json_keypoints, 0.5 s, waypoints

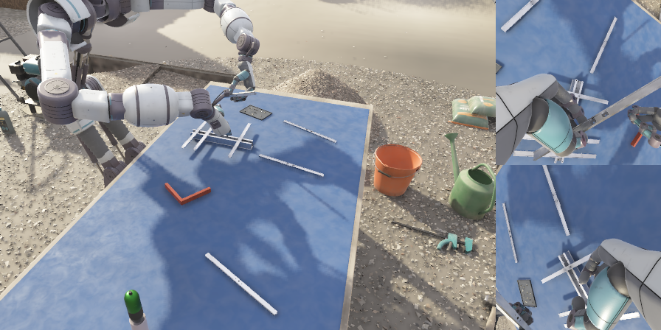R 722 -142 199, -27 92 -27, 42 -14 -89, 13, tips 24 34 134, 26 82 136, 9 54 92. L 703 34 220, -39 -84 -38, -57 -9 81, 10, tips 22 -41 153, 33 -72 155, 9 -72 155. Base. Camera 1240 -1421 968, -24 77 -59, 95 31 2
{"right": {"points": [754.9, -253.3, 231.7, 715.4, -140.1, 214.0, 729.6, -144.8, 184.0], "thumb": [24.0, 34.1, 133.7], "index": [25.8, 82.0, 135.8], "middle": [8.7, 53.9, 92.3]}, "left": {"points": [749.8, 135.0, 265.2, 694.1, 32.8, 232.3, 711.3, 35.6, 208.0], "thumb": [21.5, -41.3, 152.9], "index": [33.4, -71.7, 154.8], "middle": [8.6, -71.6, 154.7]}, "base": [0.0, 0.0, 0.000]}

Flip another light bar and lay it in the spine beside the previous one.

{"right": {"points": [725.0, -298.7, 226.4, 664.8, -216.7, 160.6, 691.2, -220.5, 140.2], "thumb": [24.1, 34.2, 133.7], "index": [25.8, 82.1, 135.7], "middle": [8.7, 54.3, 91.9]}, "left": {"points": [754.7, 84.0, 287.7, 689.1, 19.4, 210.0, 706.2, 17.5, 199.8], "thumb": [23.6, -55.4, 148.9], "index": [32.7, -64.6, 152.4], "middle": [8.1, -65.5, 152.1]}}
